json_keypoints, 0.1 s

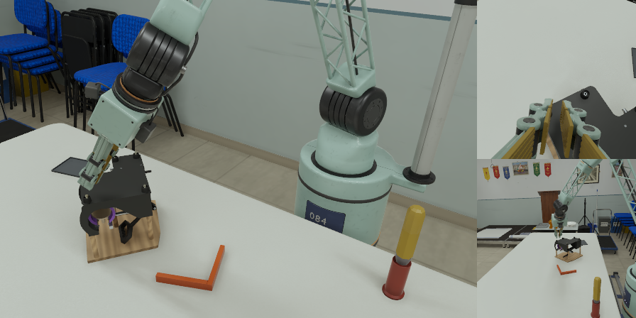R 654 -363 989, 17 -52 -84, -94 -33 2, 15. Base. Camera 1098 312 1461, -73 -47 -49, -55 83 2
{"arm": {"points": [633.5, -300.3, 1089.7, 670.0, -357.2, 989.0, 637.4, -368.6, 989.6]}, "base": [0.0, 0.0, 0.000]}

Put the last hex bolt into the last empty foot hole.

{"arm": {"points": [605.9, -336.0, 1104.1, 644.1, -393.9, 1004.7, 612.2, -406.9, 1006.0]}, "base": [0.1, 0.1, 0.000]}
